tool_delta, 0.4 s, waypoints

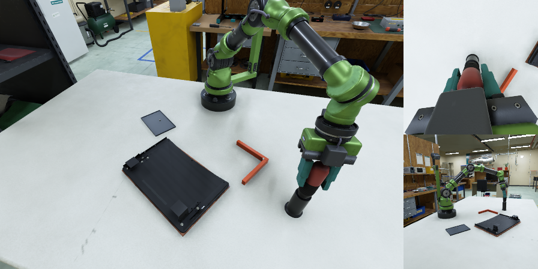R 247 392 252, -5 97 -23, -98 0 21, 41. Camera 542, -2 69 73, 100 2 0

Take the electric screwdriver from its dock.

R504500483499499500490
